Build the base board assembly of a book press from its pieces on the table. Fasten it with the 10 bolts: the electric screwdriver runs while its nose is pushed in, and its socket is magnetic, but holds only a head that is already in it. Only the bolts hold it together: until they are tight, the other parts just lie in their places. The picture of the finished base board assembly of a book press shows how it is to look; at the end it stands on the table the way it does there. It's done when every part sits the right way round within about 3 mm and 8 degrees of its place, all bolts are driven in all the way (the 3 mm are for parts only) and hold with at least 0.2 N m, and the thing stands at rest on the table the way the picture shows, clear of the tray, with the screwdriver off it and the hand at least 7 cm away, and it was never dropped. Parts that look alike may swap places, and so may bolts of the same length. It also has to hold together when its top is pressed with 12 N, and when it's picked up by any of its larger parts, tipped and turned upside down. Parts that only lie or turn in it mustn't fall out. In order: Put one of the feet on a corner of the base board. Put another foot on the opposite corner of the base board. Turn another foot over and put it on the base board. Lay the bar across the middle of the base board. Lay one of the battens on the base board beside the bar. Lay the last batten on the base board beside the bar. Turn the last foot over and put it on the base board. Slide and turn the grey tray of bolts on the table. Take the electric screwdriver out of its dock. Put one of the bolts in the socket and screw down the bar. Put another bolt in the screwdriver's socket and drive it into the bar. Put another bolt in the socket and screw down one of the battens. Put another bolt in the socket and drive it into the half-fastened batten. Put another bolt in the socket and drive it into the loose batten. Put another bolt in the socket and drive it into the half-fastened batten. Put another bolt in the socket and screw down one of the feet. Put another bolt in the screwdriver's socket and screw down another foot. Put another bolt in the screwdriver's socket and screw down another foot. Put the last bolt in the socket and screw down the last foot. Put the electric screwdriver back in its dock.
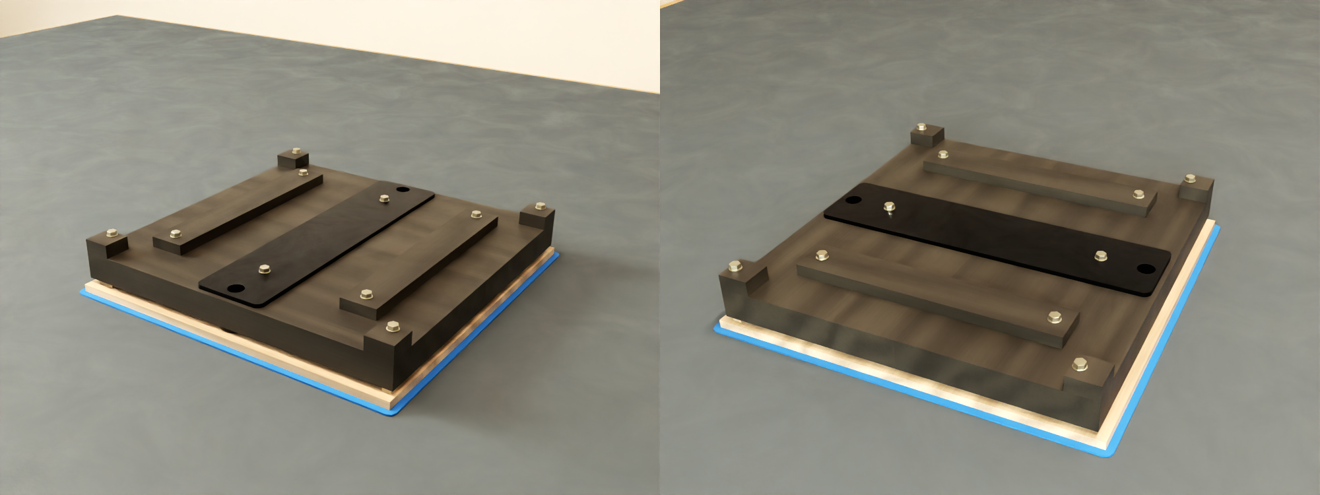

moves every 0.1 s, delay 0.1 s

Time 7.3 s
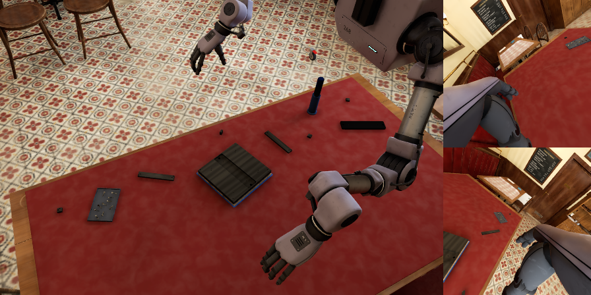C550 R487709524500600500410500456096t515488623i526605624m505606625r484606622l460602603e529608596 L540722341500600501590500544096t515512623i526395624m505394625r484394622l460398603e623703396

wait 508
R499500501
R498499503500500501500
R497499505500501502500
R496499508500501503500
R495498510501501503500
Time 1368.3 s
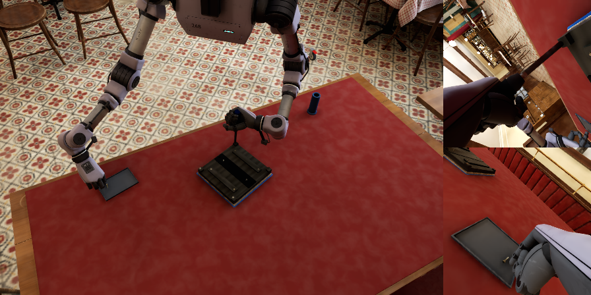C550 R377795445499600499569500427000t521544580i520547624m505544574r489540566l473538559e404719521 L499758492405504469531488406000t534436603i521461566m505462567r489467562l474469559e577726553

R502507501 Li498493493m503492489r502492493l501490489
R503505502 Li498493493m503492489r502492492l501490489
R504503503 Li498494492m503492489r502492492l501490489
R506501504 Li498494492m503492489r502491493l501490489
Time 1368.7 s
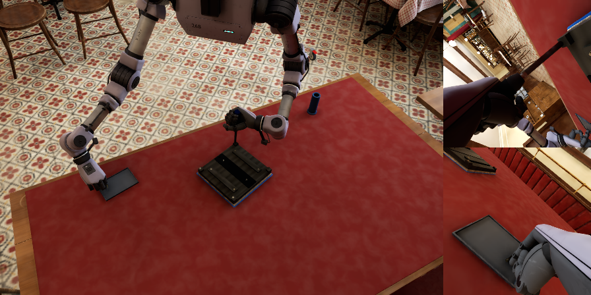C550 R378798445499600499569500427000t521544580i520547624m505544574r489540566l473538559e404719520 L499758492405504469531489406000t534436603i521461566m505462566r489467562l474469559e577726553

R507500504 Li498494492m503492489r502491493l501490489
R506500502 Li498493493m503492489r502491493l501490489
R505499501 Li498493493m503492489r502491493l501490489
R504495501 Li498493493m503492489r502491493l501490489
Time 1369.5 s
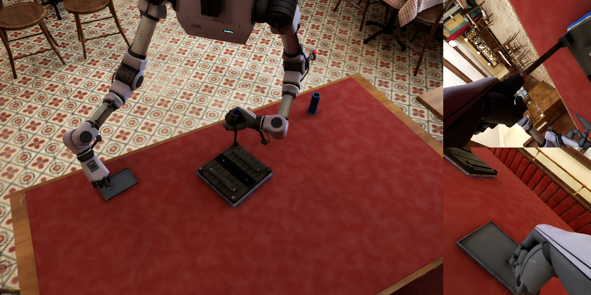C550 R381795447499600499569500427000t521544580i520547624m505544574r489540566l473538559e406723526 L499758492405504469531489406000t534436603i521461566m505462566r489467562l474469559e577726553

R500488500 Li498493493m503492489r502491493l501490489
R500494501 Li498493493m503492490r502491493l501490489
Li498494493m503492489r502491493l501490489
Li498494492m503492489r502491493l501490489
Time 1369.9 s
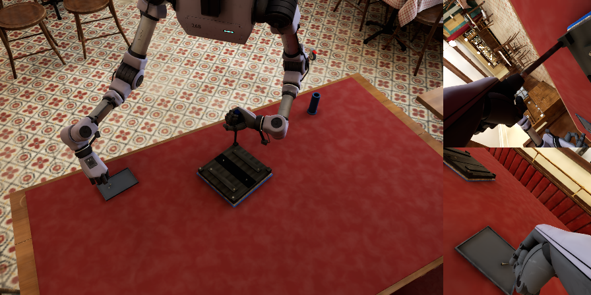C550 R381790447499600499569500427000t521544580i520547624m505544574r489540566l473538559e406723528 L499758492405504469531489406000t534436603i521461566m505462567r489467562l474469559e577726553

Li498494492m503492489r502491493l501490489
Li498494492m503492489r502491493l501490489
Li498493493m503492489r502492493l501490489
Rt500500501 Li498493493m503492489r502492492l501490489
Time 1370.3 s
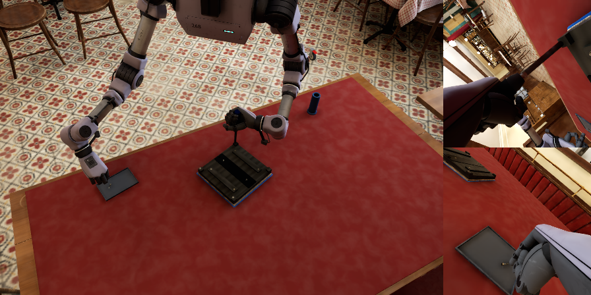C550 R381790447499600499569500427000t521544580i520547624m505544574r489540566l473538559e406723528 L499758492405504469531489406000t534436603i521461566m505462566r489467562l474469559e577726553

Rt499499515i501514504 Li498493493m503492489r502492492l501490489
Rt497483537i503535505 Li498494492m503492489r502491493l501490489
Rt495455541i504543502 Li498494492m503492489r502491493l501490489
Rt496451525i504541496 Li498494492m503492489r502491493l501490489
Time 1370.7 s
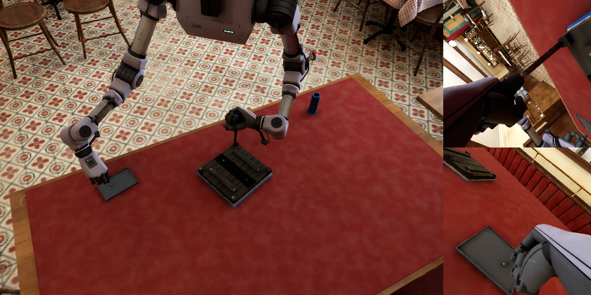C550 R381790447499600499569500427000t520542599i522564629m505544574r489540566l473538559e406723528 L499758492405504469531489406000t534436603i521461566m505462566r489467562l474469559e577726553

Rt497462505 Li498493493m503492489r502491493l501490489
Li498493493m503492489r502491493l501490489
Rt499493498 Li498493493m503492489r502491493l501490489
Li498494492m503492489r502492493l501490489
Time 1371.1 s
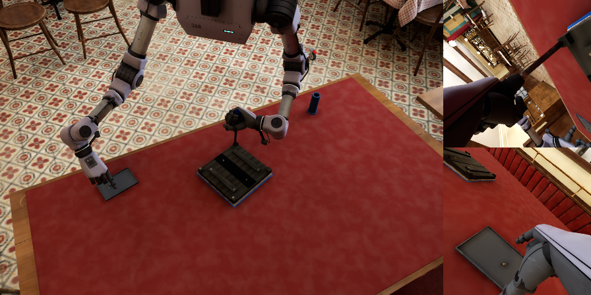C550 R381790447499600499569500427068t515490624i526604625m505544574r489540566l473538559e406723528 L499758492405504469531489406000t534436603i521461566m505462566r489467562l474469559e577726553

Li498494492m503492489r502492492l501490489
Rt500505501i500499500 Li498494492m503492489r502492492l501490489
Rt500509501i499495501 Li498493493m503492490r502491493l501490489
Rt500511501i499493501 Li498493493m503492490r502491493l501490489
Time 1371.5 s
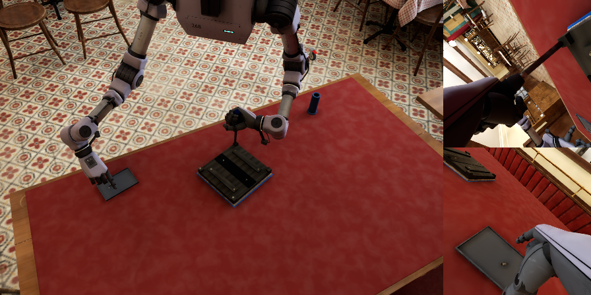C550 R381790447499600499569500427069t515490623i526604625m505544574r489540566l473538559e406723528 L499758492405504469531489406000t534436603i521461566m505462566r489467562l474469559e577726553

Rt500511499i499491500 Li498493493m503492489r502491493l501490489
Rt500511494i499490500 Li498494492m503492489r502491493l501490489
Rt500511489i499490496 Li498494492m503492489r502491493l501490489
Rt500510486i499490491 Li498494492m503492489r502492493l501490489
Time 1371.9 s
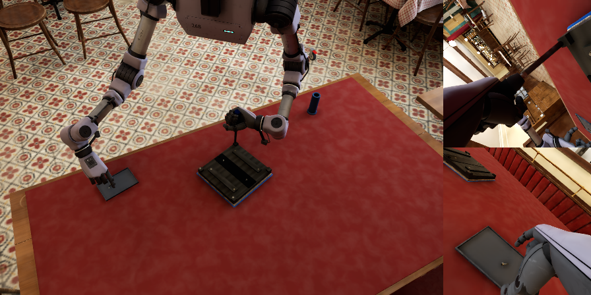C550 R381790447499600499569500427048t515505623i525593626m505544574r489540566l473538559e406723528 L499758492405504469531489406000t534436603i521461566m505462566r489467562l474469559e577726553

Rt500509490i499491488 Li498493493m503492489r502492493l501490489
Rt500509495i499491488 Li498493493m503492489r502492492l501490489
Rt500510498i499491493 Li498493493m503492489r502491492l501490488
Rt500511499i499491497 Li498494493m503492489r502491493l501490488
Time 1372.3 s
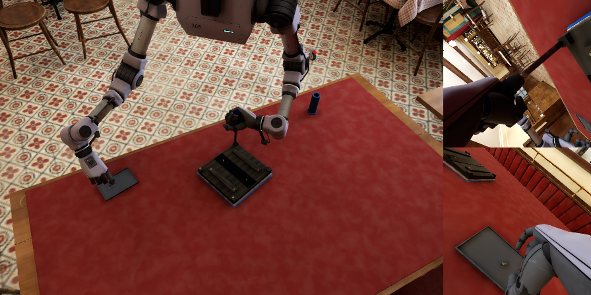C550 R381790447499600499569500427030t515517609i524580614m505544574r489540566l473538559e406723528 L499758492405504469531489406000t534436603i521461566m505462566r489467562l474469559e577726553

Rt500511500i499490500 Li498494492m503492489r502491493l501490489
Rt500507500i499490500 Li498494492m503492490r502491493l501490489
Ri499495500 Li498494492m503492489r502491493l501490489
Ri499495500 Li498493493m503492489r502491493l501490489
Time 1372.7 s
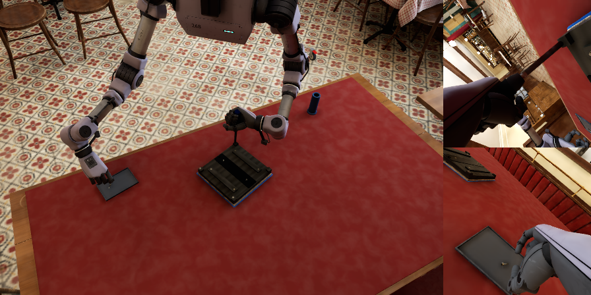C550 R381790447499600499569500427009t515531608i523566610m505544574r489540566l473538559e406723528 L499758492405504469531489406000t534436603i521461566m505462566r489467562l474469559e577726553

Rt501495499i500495498m500500499 Li498493493m503492489r502491493l501490489
Rt501505496i499487494m500500497r500500497l500500498 Li498493493m503492489r502492493l501490489
Rt502514493i499483490 Li498494493m503492489r502492492l501490489
Ri499488493m500500497r500500497l500500497 Li498494492m503492489r502492492l501490489
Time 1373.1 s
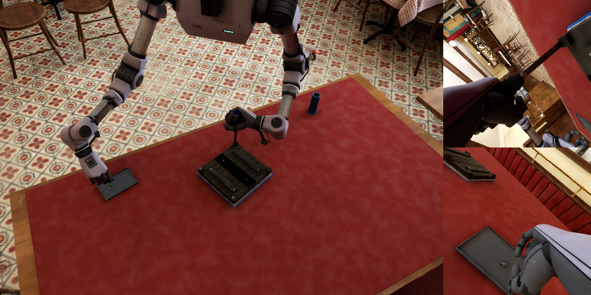C550 R381790447499600499569500427004t516531607i522557607m505544573r489540565l473538559e406723528 L499758492405504469531489406000t534436603i521461566m505462566r489467562l474469559e577726553

Rt499496504i501510506m500500503r500500503l500500502 Li498494492m503492489r502491493l501490489
R500501499 Li498494493m503492490r502491493l501490489
R500503496500499500500 Li498493493m503492490r502491493l501490489
R500505492 Li498493493m503492489r502491493l501490489
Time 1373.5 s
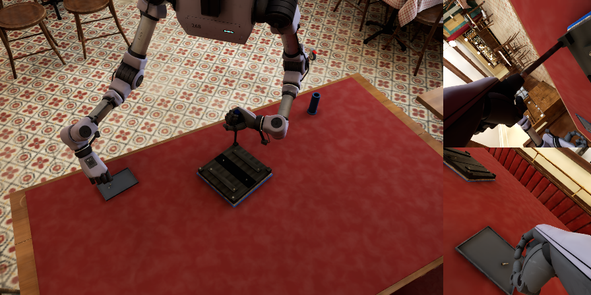C550 R381790447499600499569500427000t516535607i522557608m505544574r489540566l473538559e406723527 L499758492405504469531489406000t534436603i521461566m505462566r489467562l474469559e577726553

R499507490500498500500 Li498493493m503492489r502491493l501490489
R499506491t500499500 Li498494492m503492489r502491493l501490489
R500503494500499500500 Li498494492m503492489r502492493l501490489
Li498494492m503492489r502492493l501490489
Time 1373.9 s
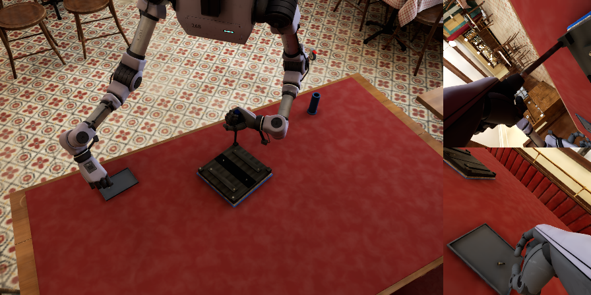C550 R381792443499600499570500429004t515533608i522560610m505544574r489540566l473538560e406720521 L499758492405504469531488406000t534436603i521461566m505462566r489467562l474469559e577726553

Li498493493m503492489r502491493l501490489
Li498493493m503492489r502491493l501490489
Li498493493m503492490r502491493l501490489
Li498494493m503492489r502492492l501490489
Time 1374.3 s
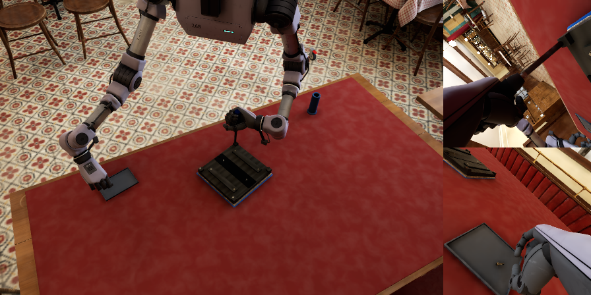C550 R381792442499600499571500429005t515532608i522560610m505544574r489540566l473538560e406720520 L499758492405504469531489406000t534436603i521461566m505462566r489467562l474469559e577726553

Li498494492m503492489r502492492l501490489
Li498494492m503492489r502491493l501490489
Li498494493m503492489r502491493l501490489
Li498493493m503492490r502491493l501490489
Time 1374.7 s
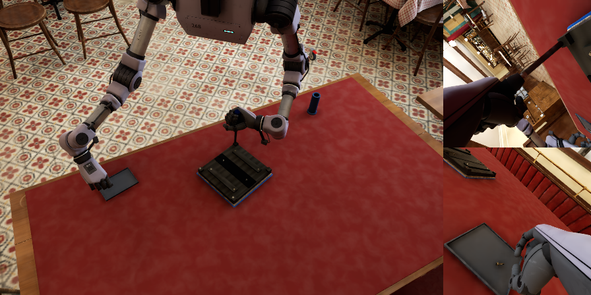C550 R381792442499600499571500429005t515532608i522560610m505544574r489540566l473538560e406720520 L499758492405504469531488406000t534436603i521461566m505462566r489467562l474469559e577726553

Li498493493m503492490r502491493l501490489
Li498494493m503492489r502491493l501490489
Li498494492m503492489r502491493l501490489
Li498494492m503492489r502492492l501490489
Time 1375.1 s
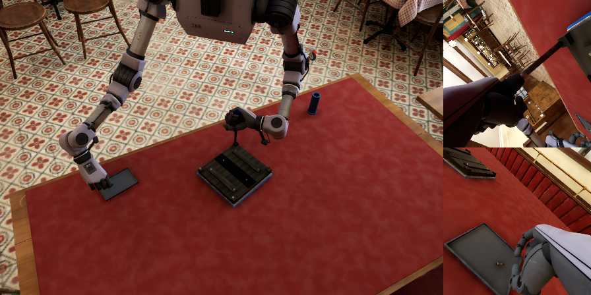C550 R381792442499600499571500429005t515532608i522560610m505544574r489540566l473538560e406720520 L499758492405504469531489406000t534436603i521461566m505462566r489467562l474469559e577726553

Li498494492m503492489r502492492l501490489
Li498493493m503492489r502491493l501490489
Li498493493m503492490r502491493l501490489
Li498493493m503492490r502491493l501490489
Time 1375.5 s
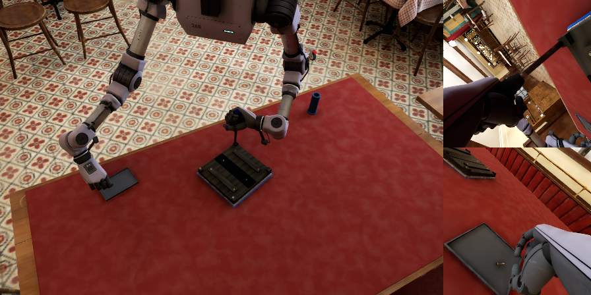C550 R381792442499600499571500429005t515532608i522560610m505544574r489540566l473538560e406720520 L499758492405504469531489406000t534436603i521461566m505462566r489467562l474469559e577726553

Li498494493m503492489r502491493l501490489
Li498494492m503492489r502491493l501490489
Li498494492m503492489r502491493l501490489
Li498494493m503492489r502492493l501490489
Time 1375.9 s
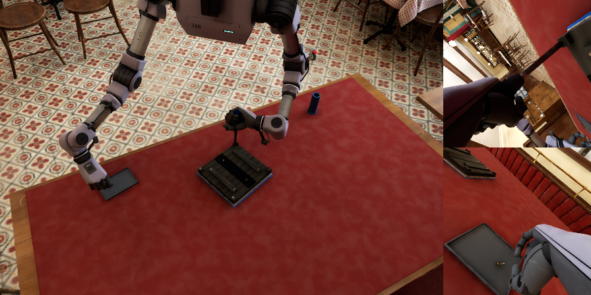C550 R381792442499600499571500429005t515532608i522560610m505544574r489540566l473538560e406720520 L499758492405504469531489406000t534436603i521461566m505462566r489467562l474469559e577726553

Li498493493m503492489r502492493l501490489
Li498493493m503492489r502492492l501490489
Li498494493m503492489r502491492l501490489
Li498494492m503492489r502491493l501490489
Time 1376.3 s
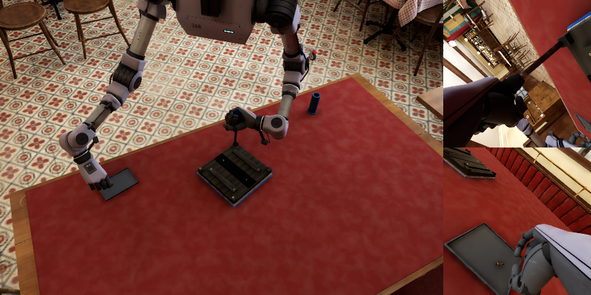C550 R381792442499600499571500429005t515532608i522560610m505544574r489540566l473538560e406720520 L499758492405504469531489406000t534436603i521461566m505462566r489467562l474469559e577726553

Li498494492m503492489r502491493l501490489
Li498493493m503492489r502491493l501490489
Li498493493m503492490r502491493l501490489
Li498493493m503492490r502491493l501490489
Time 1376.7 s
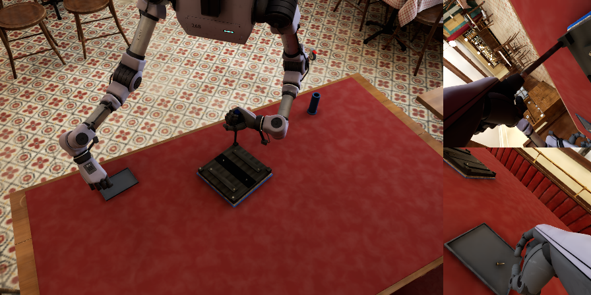C550 R381792442499600499571500429005t515532608i522560610m505544574r489540566l473538560e406720520 L499758492405504469531489406000t534436603i521461566m505462566r489467562l474469559e577726553

Li498494492m503492489r502491493l501490489
Li498494492m503492489r502492492l501490489
Li498494492m503492489r502492492l501490489
Li498493493m503492489r502491493l501490489
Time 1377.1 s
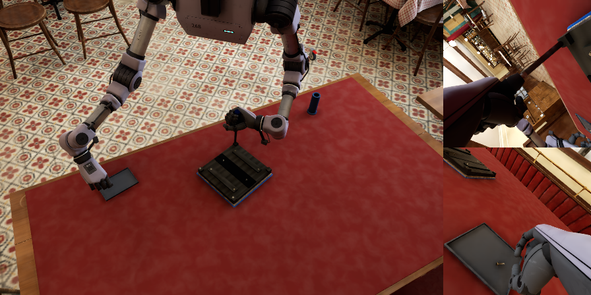C550 R381792442499600499571500429005t515532608i522560610m505544574r489540566l473538560e406720520 L499758492405504469531489406000t534436603i521461566m505462566r489467562l474469559e577726553

R501503501500499500500 Li498493493m503492489r502491493l501490489
R502506502500496500500 Li498493493m503492489r502491493l501490489
R503508504500494500500 Li498494493m503492489r502491493l501490489
R504511505500492500500 Li498494492m503492489r502491493l501490489
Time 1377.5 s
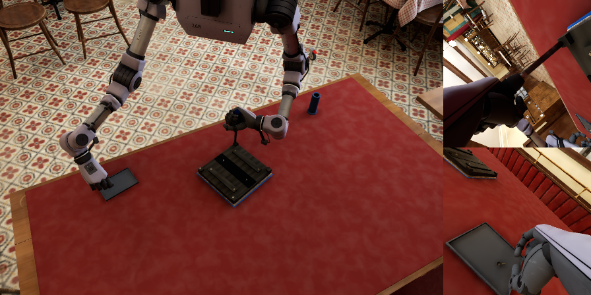C550 R381793443499600499572500430005t515532608i522560610m505544574r489540566l473538560e406719519 L499758492405504469531488406000t534436603i521461566m505462566r489467562l474469559e577726553

R504512505500492500500 Li498494492m503492489r502491493l501490489
R503510503500494500500 Li498493493m503492489r502492493l501490489
R502510502 Li498493493m503492489r502492493l501490489
R501509500500499500500 Li498493493m503492490r502491493l501490489
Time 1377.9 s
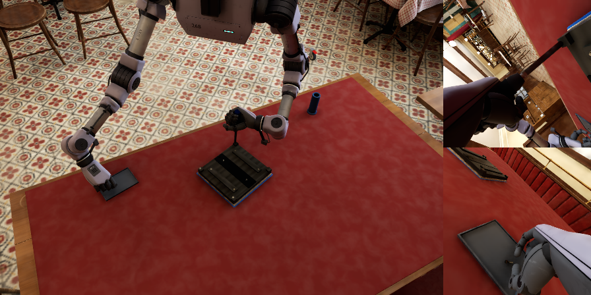C550 R382798445499600499579500439005t515532608i522560610m505544574r489540566l473538560e405717515 L499758492405504469531489406000t534436603i521461566m505462566r489467562l474469559e577726553

R501507500 Li498494493m503492490r502491493l501490489
R501505500 Li498494492m503492489r502492492l501490489
R500505501 Li498494492m503492489r502492492l501490489
R500504500t500501500 Li498494492m503492489r502491493l501490489
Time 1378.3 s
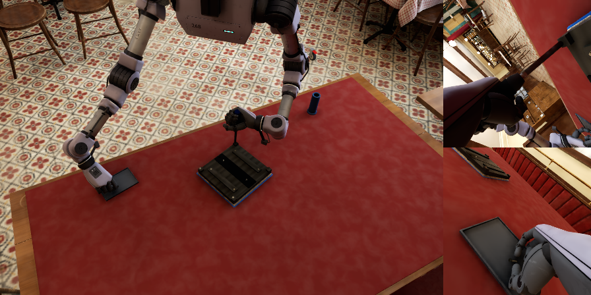C550 R383801445499600499580500440005t515532608i522560610m505544574r489540566l473538560e405714512 L499758492405504469531489406000t534436603i521461566m505462567r489467562l474469559e577726553

R500502500t500504500i500496500 Li498493493m503492489r502491493l501490489
Rt500505500i500495500 Li498493493m503492490r502491493l501490489
Li498493493m503492490r502491493l501490489
Rt500503500i500496500 Li498494493m503492489r502491493l501490489
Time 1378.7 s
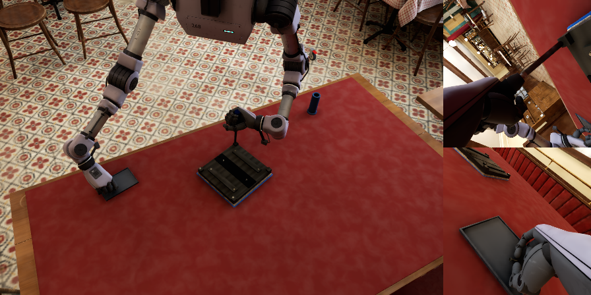C550 R383802444499600499580500440000t516536608i522557609m505544574r489540566l473538560e405713510 L499758492405504469531489406000t534436603i521461566m505462566r489467562l474469559e577726553

Ri500496500 Li498494492m503492489r502491493l501490489
Rt500502501i500496501 Li498494492m503492489r502492492l501490489
Rt500503501i500497501 Li498494493m503492489r502492492l501490489
Rt500503500 Li498493493m503492489r502491493l501490489
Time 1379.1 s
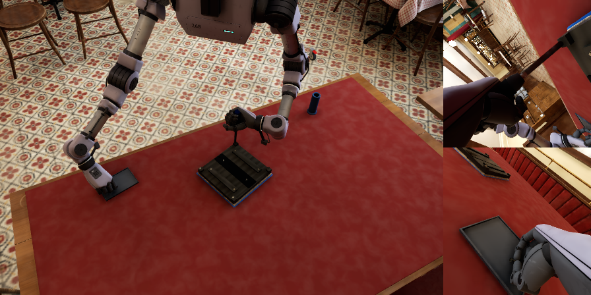C550 R383802444499600499580500440000t516539608i521552609m505544574r489540566l473538560e405713510 L499758492405504469531489406000t534436603i521461566m505462566r489467562l474469559e577726553

Rt501503498i500496497m500500499r500500499l500500499 Li498493493m503492490r502491493l501490489
Rt502511493i499489491m500500497r500500497l500500497 Li498493493m503492490r502491493l501490489
Rt504518489i499483486 Li498494493m503492489r502491493l501490489
Rt504516490m500500497r500500497l500500498 Li498494492m503492489r502491493l501490489
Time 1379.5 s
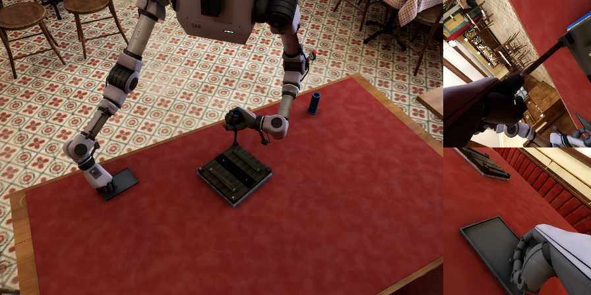C550 R383802444499600499580500440000t515540608i521551609m505544574r489540566l473538559e405713510 L499758492405504469531489406000t534436603i521461566m505462567r489467562l474469559e577726553

R500500501t504515491i499484488m500500497r500500497l500500498 Li498494492m503492489r502491493l501490489
R500499501t504512493i499487491m500500497r500500497l500500498 Li498494492m503492489r502492493l501490489
R500499501t504509495i499490493m500500497r500500497l500500498 Li498493493m503492489r502492492l501490489
R501498501t504506497i500493495m500500497r500501498l500501498 Li498493493m503492489r502492492l501490489
